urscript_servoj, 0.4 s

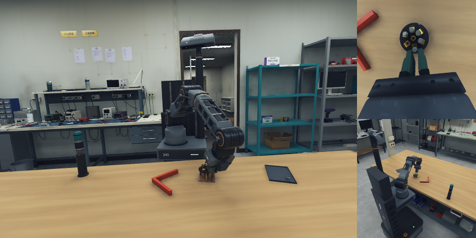R joints -25 56 64 0 96 1, 495 199 65, -54 -25 -80, -40 92 -1, 11. Torso joints 405. Base. Camera 1158 143 369, -98 -11 -15, -10 99 -4
servoj([-0.4292, 0.9810, 1.1123, -0.0048, 1.6832, 0.0168])
rq_move(225)
set_torso([0.405])
set_base([0.000, 0.000, 0.0000])

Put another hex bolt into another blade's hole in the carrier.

servoj([-0.4243, 0.9558, 1.1585, 0.0002, 1.6533, 0.0073])
rq_move(232)
set_base([0.000, 0.000, 0.0003])
